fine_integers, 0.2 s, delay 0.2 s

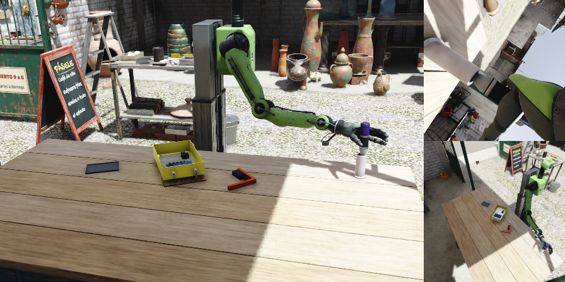R 728 -465 930, 61 -79 -9, 78 62 -7, 96, tips 15 -12 123, 21 106 124, 4 106 125, -12 107 121. Base. Camera 649 -2186 1590, -30 88 -37, 95 32 -3
72838,-46495,93043,7029,15688,-7373,9600,1470,-1171,12311,2123,10565,12412,418,10611,12521,-1246,10668,12142,0,0,0

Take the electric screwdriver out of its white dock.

73330,-47338,92810,7081,15741,-7460,9600,1472,-1179,12308,2097,10556,12441,410,10577,12533,-1225,10650,12152,1,0,2
